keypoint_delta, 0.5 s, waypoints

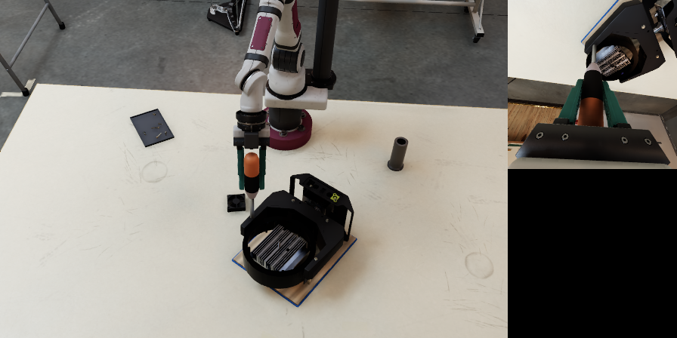R -10 1020 899, 0 89 -46, 100 0 0, 35. Camera 1267, 0 73 68, 100 0 0

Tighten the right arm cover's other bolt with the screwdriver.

R501507500509501500490501500
